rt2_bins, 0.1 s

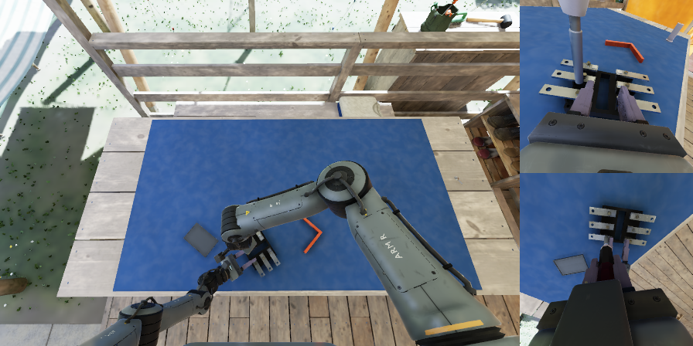R 269 61 234, 0 0 -100, -63 -78 0, 27. L 222 46 59, 52 -78 -36, -83 -56 1, 45. Base. Head 0 68. Camera 217 0 1067, 37 0 -93, 0 -100 0

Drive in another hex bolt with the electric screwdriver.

0 131 123 127 128 128 128 232 128 128 128 128 128 128 134 128 128 128 128 128
